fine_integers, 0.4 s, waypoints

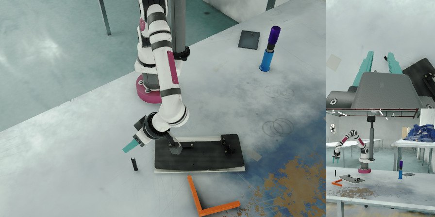R 403 31 167, -4 -58 -81, -90 37 -22, 31. Camera 812 264 857, -63 -18 -76, -21 97 -6
40294,3121,16697,14160,-22871,7052,3076

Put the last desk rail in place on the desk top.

39811,4861,9628,18384,-17791,8080,3076
